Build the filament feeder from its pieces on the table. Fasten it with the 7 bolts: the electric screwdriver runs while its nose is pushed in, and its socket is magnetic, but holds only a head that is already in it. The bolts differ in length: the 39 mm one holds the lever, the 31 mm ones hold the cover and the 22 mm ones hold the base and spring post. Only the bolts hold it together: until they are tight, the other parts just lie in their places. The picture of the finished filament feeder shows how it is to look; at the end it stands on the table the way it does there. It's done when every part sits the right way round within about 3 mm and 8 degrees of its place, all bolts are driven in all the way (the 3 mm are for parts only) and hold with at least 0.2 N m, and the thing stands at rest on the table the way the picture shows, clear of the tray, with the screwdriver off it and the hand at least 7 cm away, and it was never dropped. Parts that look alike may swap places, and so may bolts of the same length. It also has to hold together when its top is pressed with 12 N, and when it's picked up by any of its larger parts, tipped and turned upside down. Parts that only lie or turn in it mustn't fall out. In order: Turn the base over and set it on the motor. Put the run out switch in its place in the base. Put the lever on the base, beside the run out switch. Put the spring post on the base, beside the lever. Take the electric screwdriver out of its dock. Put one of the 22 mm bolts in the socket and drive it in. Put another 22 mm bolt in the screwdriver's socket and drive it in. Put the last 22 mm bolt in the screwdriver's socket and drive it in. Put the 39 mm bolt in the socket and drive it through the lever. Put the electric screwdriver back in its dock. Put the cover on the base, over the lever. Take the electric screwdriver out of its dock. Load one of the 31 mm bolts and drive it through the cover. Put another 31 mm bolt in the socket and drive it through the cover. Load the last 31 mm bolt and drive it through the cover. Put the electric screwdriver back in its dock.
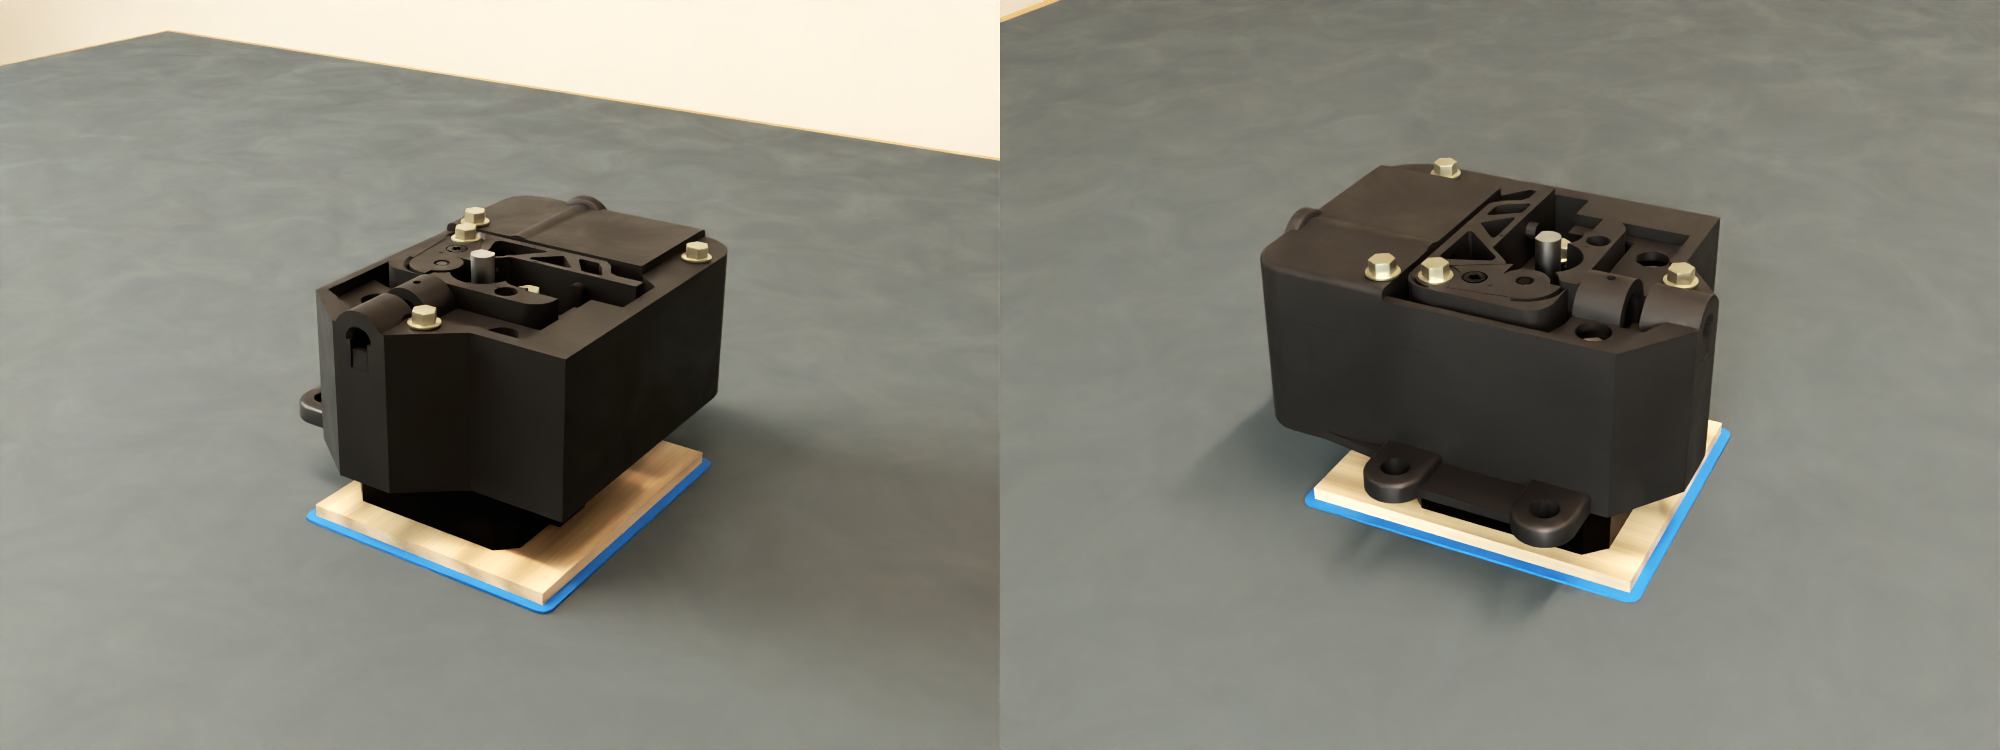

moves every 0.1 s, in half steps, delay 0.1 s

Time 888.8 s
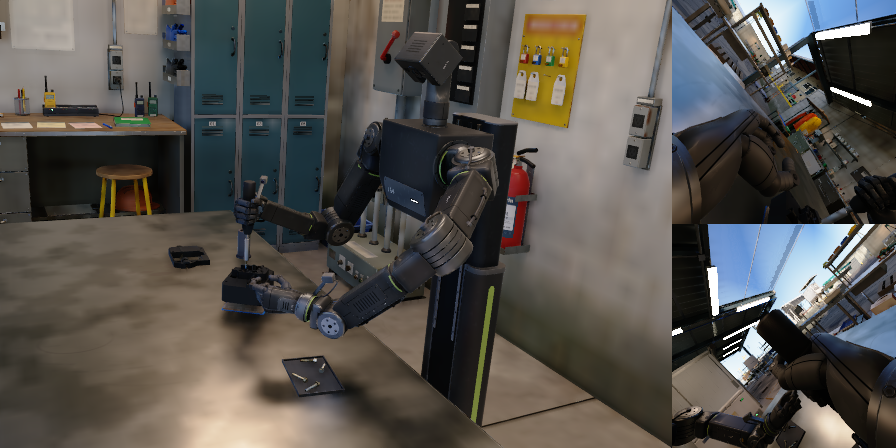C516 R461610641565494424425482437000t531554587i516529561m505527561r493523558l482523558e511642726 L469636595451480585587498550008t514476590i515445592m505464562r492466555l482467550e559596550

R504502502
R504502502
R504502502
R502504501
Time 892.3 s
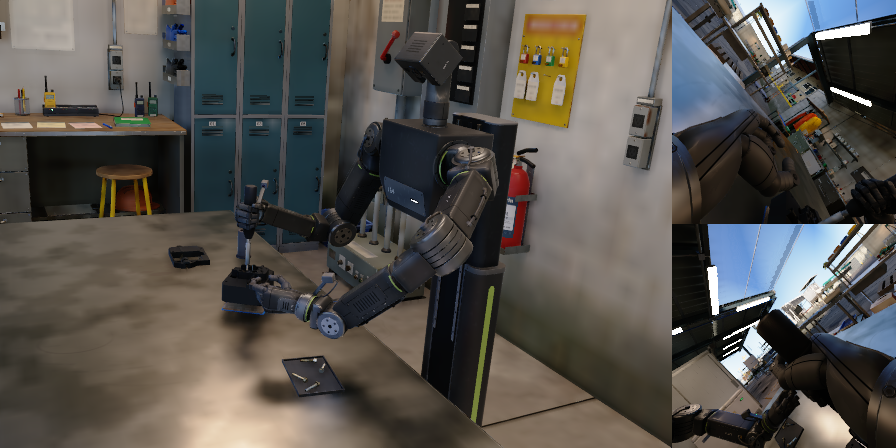C516 R462613641565494424425482437000t531554586i516529561m504527561r493523558l482523558e513643726 L469636595451480585587498550008t514476590i515445592m505464562r492466555l482467550e559596550

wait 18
Rt498509495
hold
hold
hold
hold
hold
hold
hold
Rm500511485
hold
hold
hold
hold
Rt498510493
Rr498513483
hold
hold
Rm500511486
hold
hold
hold
Rt497509494
hold
hold
hold
hold
hold
Rm500511485
hold
hold
hold
hold
Rt498509495
hold
hold
hold
hold
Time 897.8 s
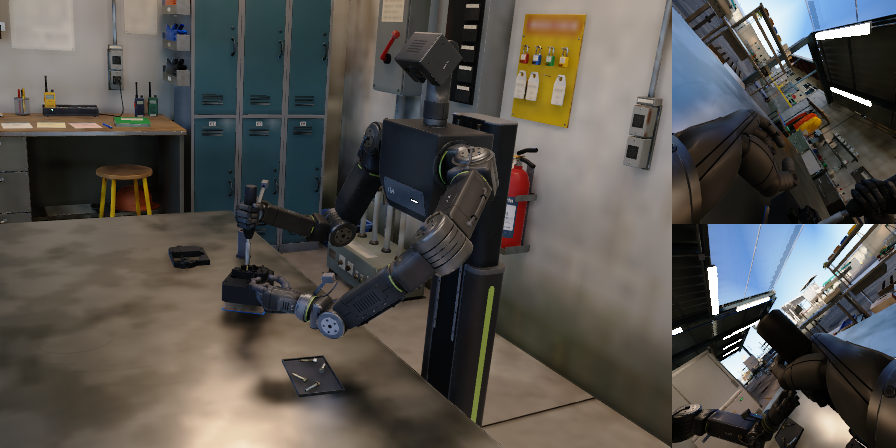C516 R462613641565494424425482437000t531554587i516529561m505527561r493524558l482523558e513643726 L469636595451480585587498550008t514476590i515445592m505464562r492466555l482467550e559596550

Rr499513484
hold
Rl499511480
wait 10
Rm499511485
hold
hold
Rt497510493
Rr498513483
Rm500511485
hold
hold
hold
hold
Rt498509494
hold
Rt498509495
Rr499513483
R502498501
R500498500501500498500
hold
R500498500
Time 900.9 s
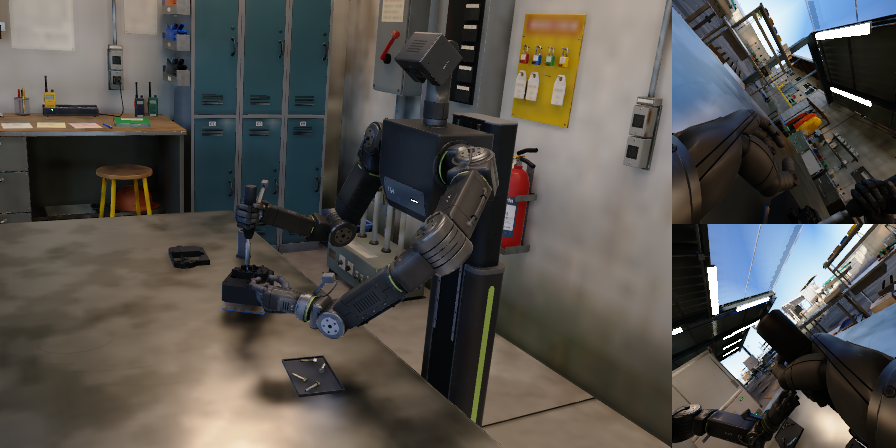C516 R462613641565494424425482437000t531553587i516529561m504527561r493523558l482523558e513643726 L469636595451480585587498550008t514476590i515445592m505464562r492466555l482467550e559596550

R500498500503500499500
hold
R500498500
R500500500
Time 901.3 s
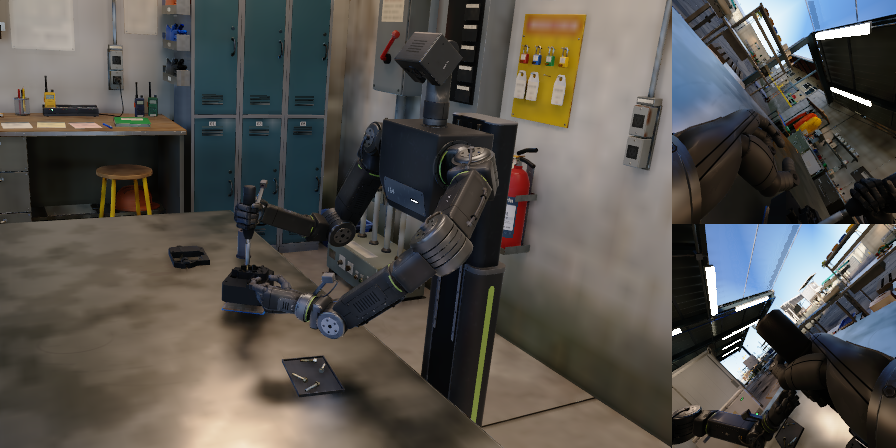C516 R461613641565493424425484436000t531553587i516529561m504527561r493523558l482523558e512643725 L469636595451480585587498550008t514476590i515445592m505464562r492466555l482467550e559596550

Rm500511485
R502500501
R502502501
Rl499511479
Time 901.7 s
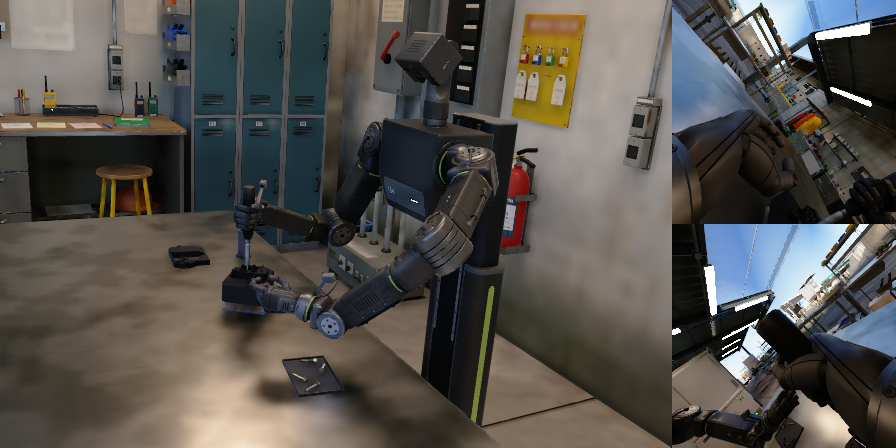C516 R461613640565493424424484436000t531553587i516529561m505527561r493523558l482523558e512643725 L469636595451480585587498550008t514476590i515445592m505464562r492466555l482467550e559596550

R501502503t497510493
R501502503
hold
R502500501
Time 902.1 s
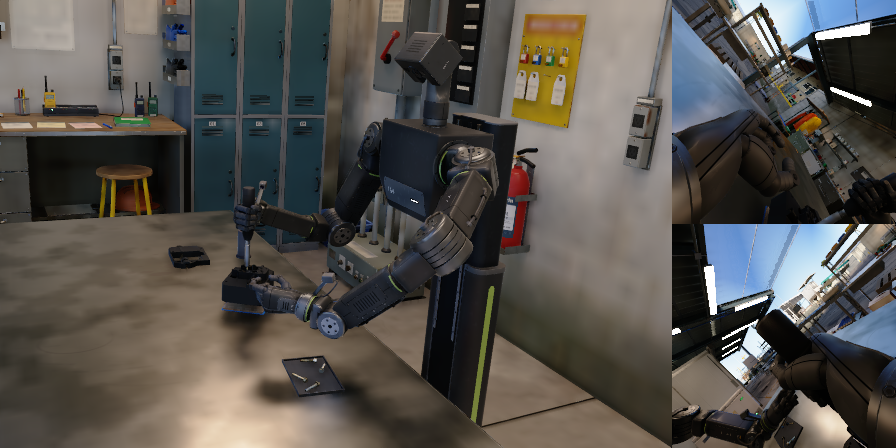C516 R461614640565493424424484436000t531554586i516529561m505527561r493523558l482523558e512643725 L469636595451480585587498550008t514476590i515445592m505464562r492466555l482467550e559596550

R502500501
hold
hold
hold
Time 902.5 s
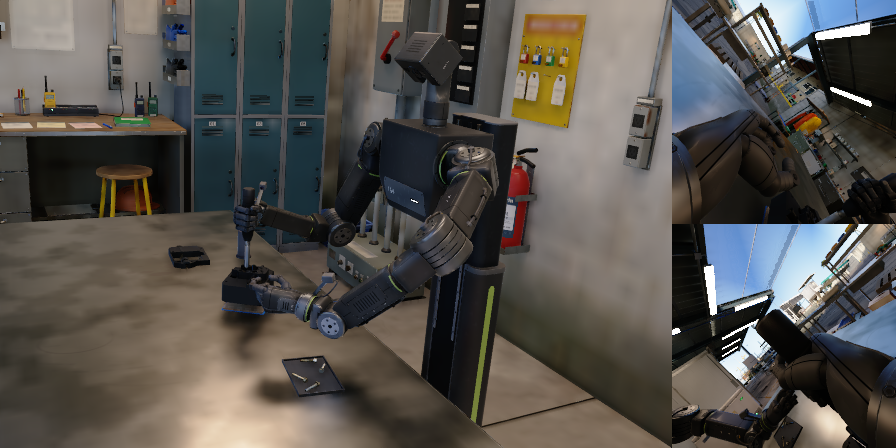C516 R461614640565493424424484436000t531554586i516529561m505527561r493523558l482523558e512643725 L469636595451480585587498550008t514476590i515445592m505464562r492466555l482467550e559596550

hold
Rt498509495
hold
hold
hold
hold
hold
hold
hold
hold
Rm500511484
hold
Rt497510493
Rr498513483
hold
hold
hold
hold
Rm500511485
Rt498509494
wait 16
Rr499513484
hold
hold
Rm499511485
hold
Rt497509495
hold
hold
Rm500511485
hold
hold
hold
hold
hold
Rt498509494
hold
hold
Rr498513483
hold
hold
hold
hold
hold
hold
hold
Rr499513483
hold
hold
hold
hold
hold
hold
hold
hold
hold
Rm500511486
hold
hold
hold
hold
hold
hold
hold
Rm500511485
hold
hold
hold
hold
hold
hold
hold
hold
hold
hold
hold
hold
Rl499512480
Rr498513483
hold
hold
hold
hold
hold
hold
hold
hold
hold
R504500502
hold
R504502502
hold
hold
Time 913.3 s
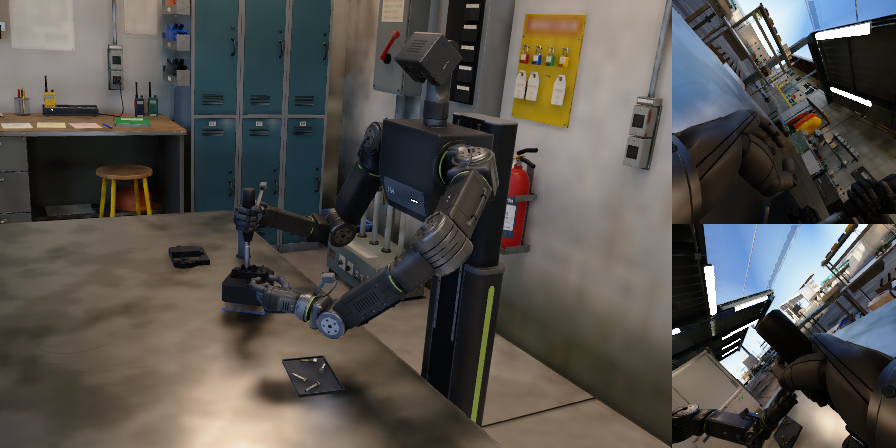C516 R461615640565493424424484436000t531554586i516529561m505527561r493523558l482523558e513643725 L469636595451480585587498550008t514476590i515445592m505464562r492466555l482467550e559596550

Rl498511480
R502500501
hold
R502500501
R502500501
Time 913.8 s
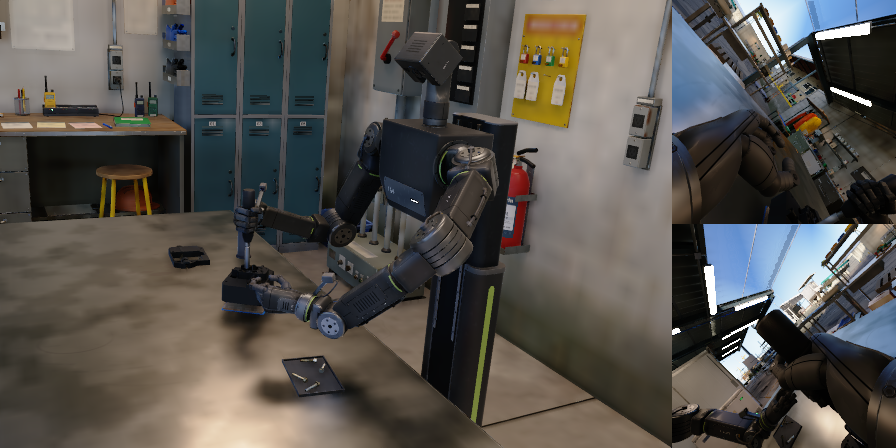C516 R461615640565493424424484436000t531554586i516529561m505527561r493523558l482523558e513643725 L469636595451480585587498550008t514476590i515445592m505464562r492466555l482467550e559596550

R502502501
Rl499512480
R502498501
Rr499513483
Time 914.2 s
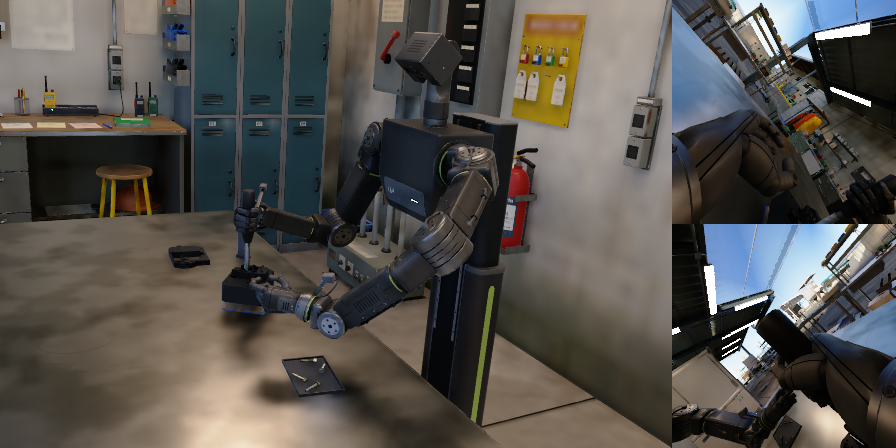C516 R461616640565494424424484436000t531554586i516529561m505527561r493523558l482523558e513643725 L469636595451480585587498550008t514476590i515445592m505464562r492466555l482467550e559596550

hold
hold
hold
hold
hold
hold
hold
Rl499512479
hold
hold
hold
hold
hold
hold
hold
hold
hold
Rm499511484
hold
hold
hold
hold
Rm500511485
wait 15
Rr498513484
Rt497509494
hold
hold
hold
Rm500511485
hold
hold
hold
hold
hold
hold
hold
Rt498509495
Rl499511480
hold
Rr499513483
hold
hold
hold
hold
hold
hold
hold
hold
hold
Rt498510493
hold
hold
hold
hold
hold
Rl498511479
hold
hold
Rt497509494
Rl499512480
hold
hold
hold
hold
Rt498509495r498513483
Rl499511479
hold
hold
hold
hold
hold
hold
hold
hold
hold
Rm500511486
hold
hold
hold
hold
hold
hold
hold
hold
hold
Rt497510493m500511485
hold
R504498502l500512479
R504500502r499513484
R504504502
R502506501
R502510501
R501508503501500498500t498509494l499511479
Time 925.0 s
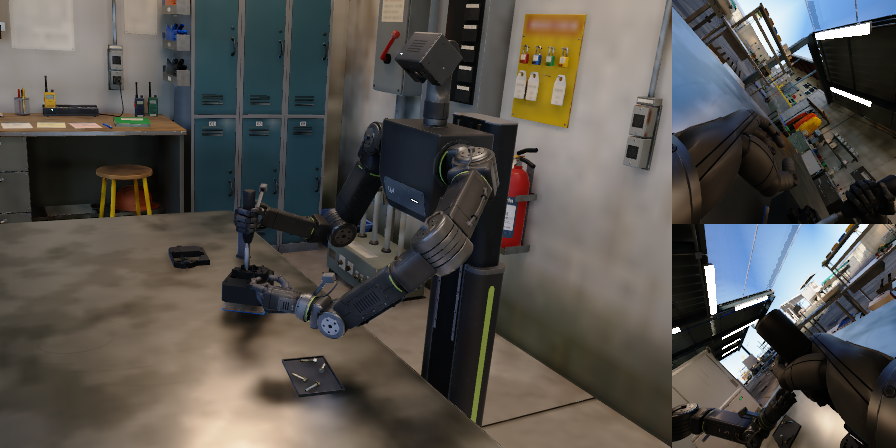C516 R461616640565494424425483436000t531554586i516529561m505527561r493524559l483523558e513643725 L469636595451480585587498550008t514476590i515445592m505464562r492466555l482467550e559596550

hold
R501506503t498509495m499511485l498511479
hold
R501506503
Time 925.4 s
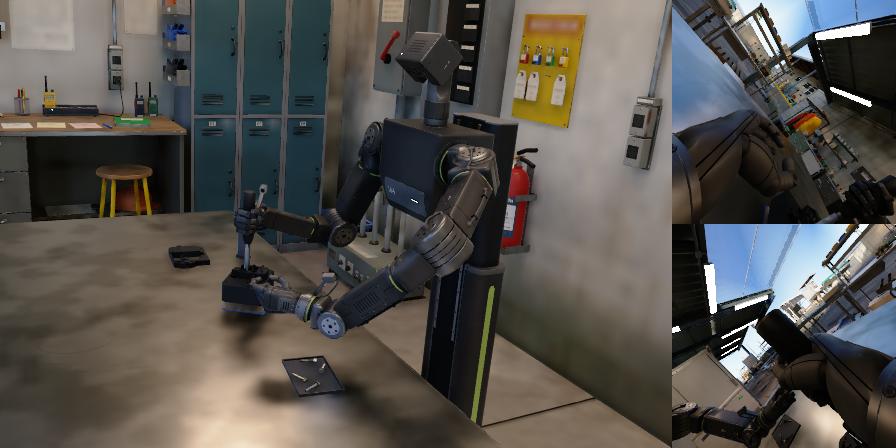C516 R461617640565494424425484436000t531554586i516529561m505527561r493524559l483523558e513643725 L469636595451480585587498550008t514476590i515445592m505464562r492466555l482467550e559596550

R501508503
hold
Rr498513483
R499506502
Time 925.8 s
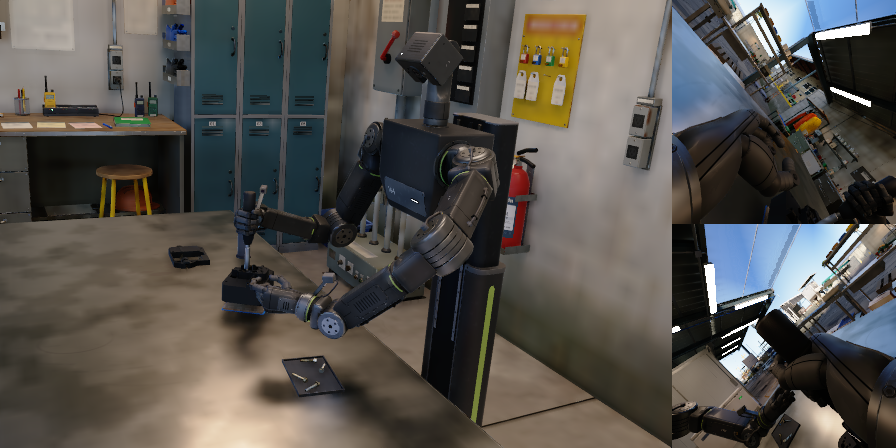C516 R462617640565494424425483436000t531553587i516529561m504527561r493524559l482523558e513643725 L469636595451480585587498550008t514476590i515445592m505464562r492466555l482467550e559596550

R499508502m500511485
hold
hold
hold
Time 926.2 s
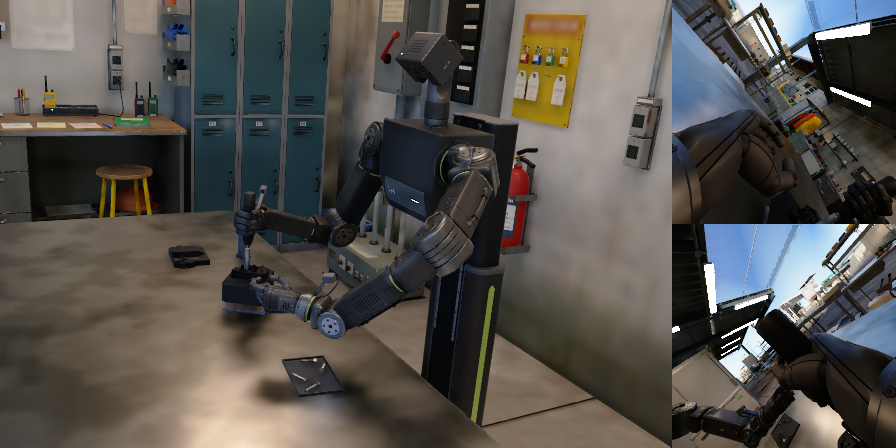C516 R461617640565494424425484436000t531553587i516529561m505527561r493523558l482523558e513643725 L469636595451480585587498550008t514476590i515445592m505464562r492466555l482467550e559596550

R501508503
hold
hold
hold
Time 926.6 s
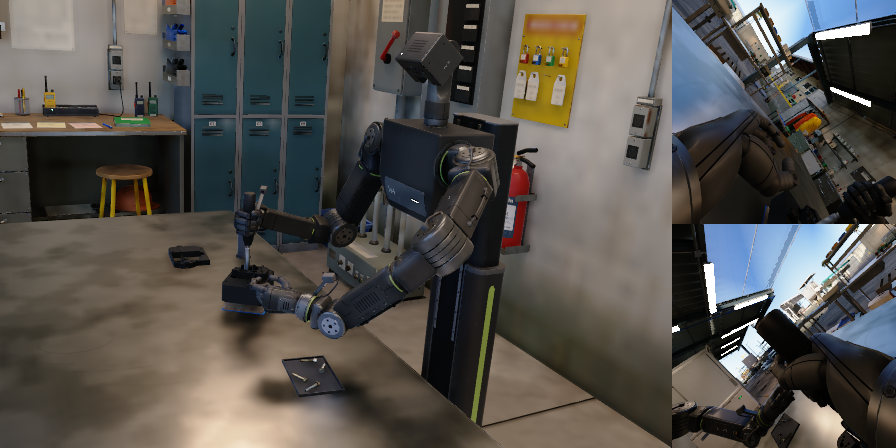C516 R461617640565494424425484436000t531553587i516529561m505527561r493523558l482523558e513643725 L469636595451480585587498550008t514476590i515445592m505464562r492466555l482467550e559596550

R498508504t497510493l499512479
hold
R501508503
hold
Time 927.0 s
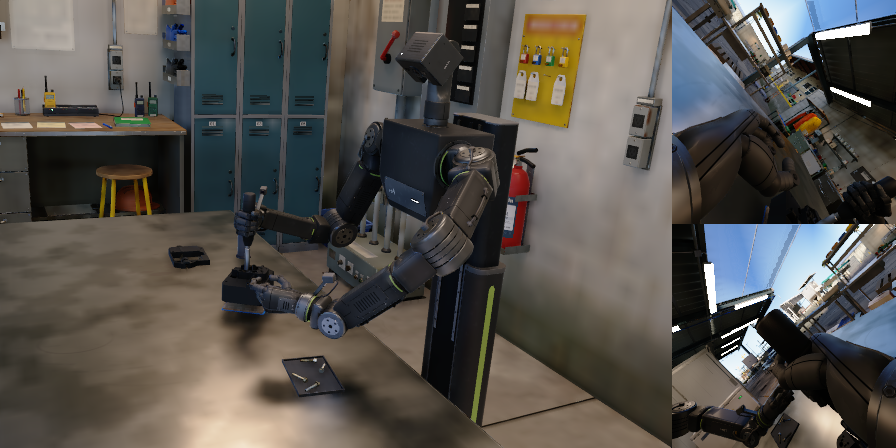C516 R461618640565494424425484436000t531554586i516529561m505527561r493523558l482523558e513643725 L469636595451480585587498550008t514476590i515445592m505464562r492466555l482467550e559596550

hold
hold
hold
hold
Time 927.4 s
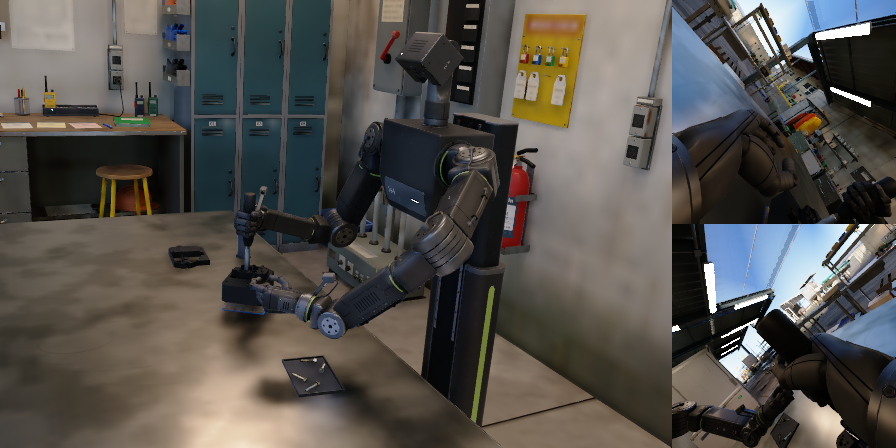C516 R462618640565495424425484436000t531554586i516529561m505527561r493523558l483523558e513644725 L469636595451480585587498550008t514476590i515445592m505464562r492466555l482467550e559596550

Rr499513483
Rt497509495e507504490
hold
hold
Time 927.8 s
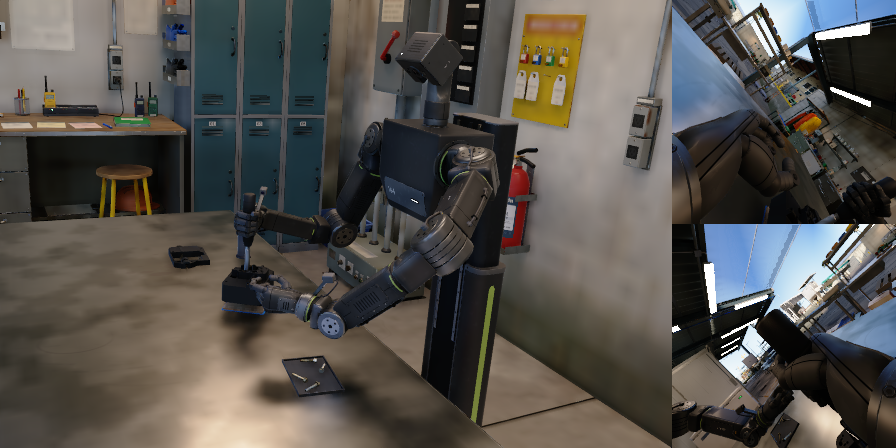C516 R462618640565494424425484436000t531554586i516529561m505527561r493523558l483523558e513644725 L469636595451480585587498550008t514476590i515445592m505464562r492466555l482467550e559596550

hold
hold
R501506503
R501508503t498509494
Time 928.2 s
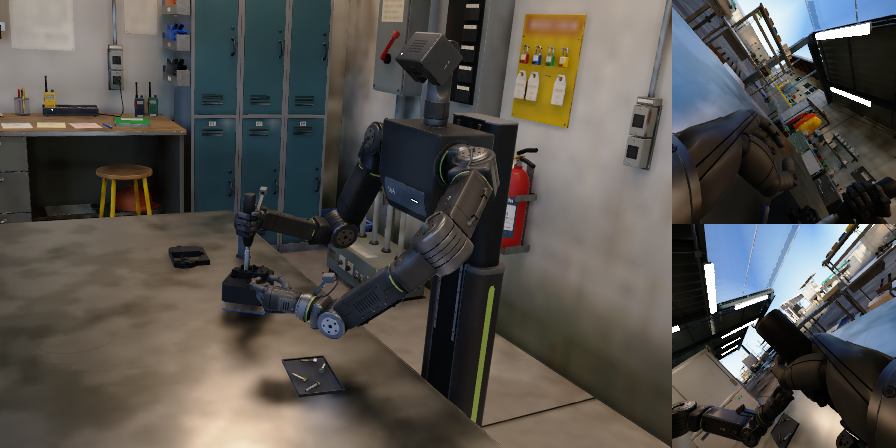C516 R461618640565494425425483436000t531554587i516529561m505527561r493523558l483523558e514644724 L469636595451480585587498550008t514476590i515445592m505464562r492466555l482467550e559596550

hold
hold
R499508502
hold
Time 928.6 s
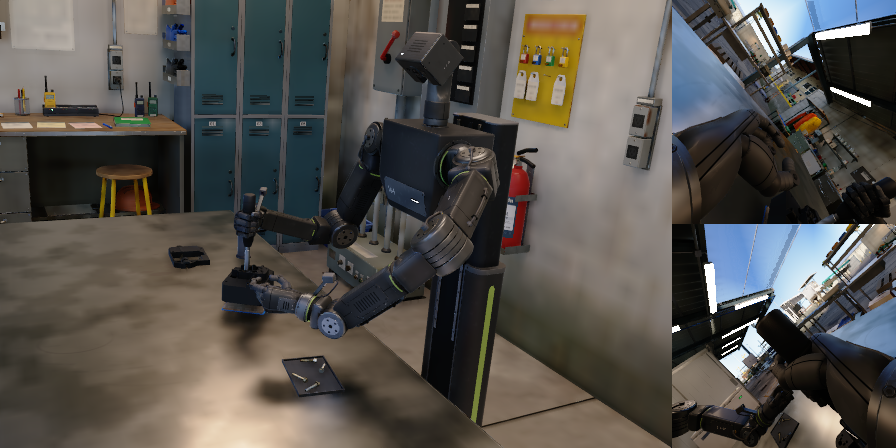C516 R461618640565494425425483436000t531554586i516529561m505527561r493523558l483523558e514644724 L469636595451480585587498550008t514476590i515445592m505464562r492466555l482467550e559596550

hold
R501510503
hold
Rr498513484
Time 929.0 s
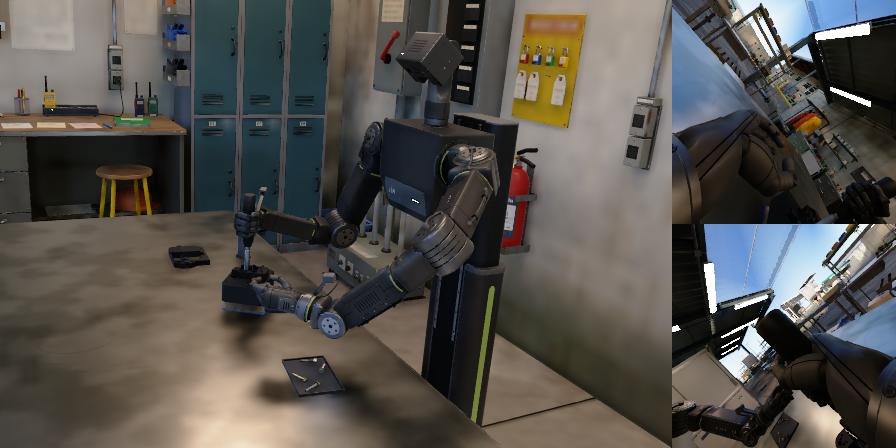C516 R461618640565495424425484436000t531554586i516529561m505527561r493523558l483523558e514644724 L469636595451480585587498550008t514476590i515445592m505464562r492466555l482467550e559596550

hold
hold
R498508504
hold
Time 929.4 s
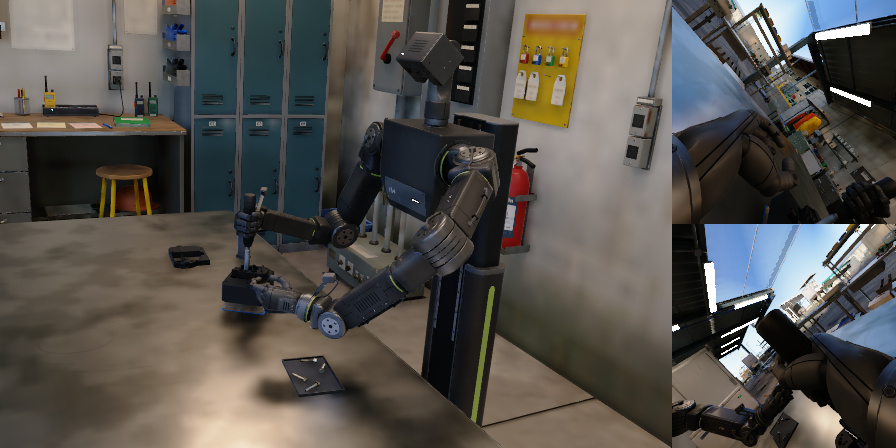C516 R462619640565495424425483436000t531554586i516529561m505527561r493523558l483523558e514644724 L469636595451480585587498550008t514476590i515445592m505464562r492466555l482467550e559596550

hold
Rl498511479
hold
hold
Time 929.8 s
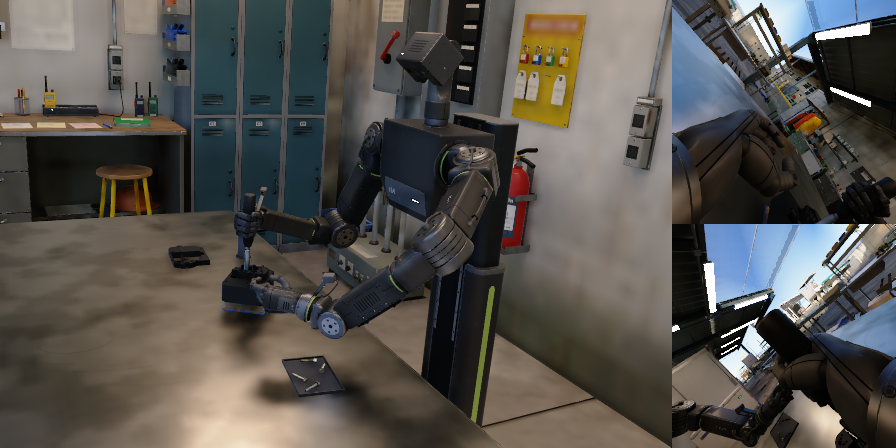C516 R462618640565495424425484436000t531554586i516529561m505527561r493523559l482523558e514644724 L469636595451480585587498550008t514476590i515445592m505464562r492466555l482467550e559596550

hold
hold
hold
Rr498513483l499512479
